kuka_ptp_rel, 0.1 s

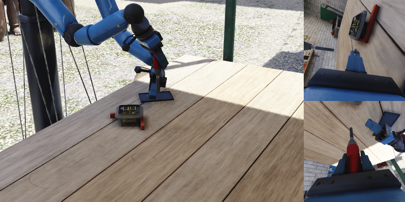R joints 3 42 76 26 -102 -53, 704 -147 239, 25 42 -87, -86 51 0, 38. L joints -15 24 53 75 -50 9, 632 -103 68, 37 -87 -33, -29 23 -93, 3. Torso joints 660. Base. Camera 1514 -1475 740, -50 77 -39, 84 54 -2

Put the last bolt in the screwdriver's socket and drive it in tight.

R: GRIP(28.0)
L: PTP_REL {A1 -0.18, A2 0.02, A3 0.00, A4 0.35, A5 0.38, A6 2.38}
L: GRIP(0.2)
